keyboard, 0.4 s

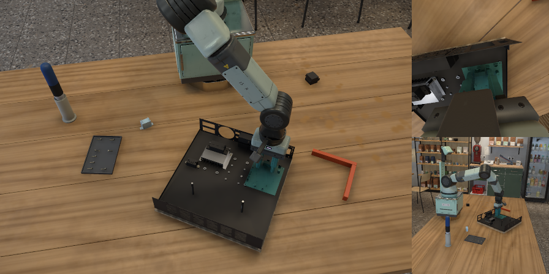R 158 851 609, 0 100 -1, 92 0 -39, 32. Camera 892, -2 76 64, 100 2 0

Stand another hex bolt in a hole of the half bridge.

> a30 r32 w2 e14 j3 x7
